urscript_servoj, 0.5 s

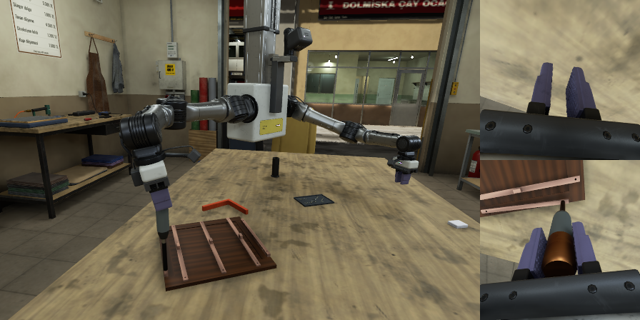R joints 118 88 -122 46 105 -90 78, 321 -819 970, 10 18 -98, 86 -51 0, 30. L joints 66 25 -64 60 64 -93 86, 663 227 844, 0 0 -100, -83 55 0, 20. Torso joints 287. Base. Camera 854 -1177 1235, -62 75 -25, 77 64 2
servoj([2.0571, 1.5351, -2.1222, 0.8027, 1.8290, -1.5760, 1.3605]) # right
rq_move(173) # right
servoj([1.1580, 0.4332, -1.1119, 1.0557, 1.1123, -1.6147, 1.5094]) # left
rq_move(201) # left
set_torso([0.287])
set_base([0.000, 0.000, 0.0000])

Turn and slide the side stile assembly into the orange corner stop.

servoj([1.9389, 1.4412, -2.1045, 0.6807, 1.8502, -1.6622, 0.6302]) # right
rq_move(255) # right
set_base([0.000, 0.000, 0.0004])
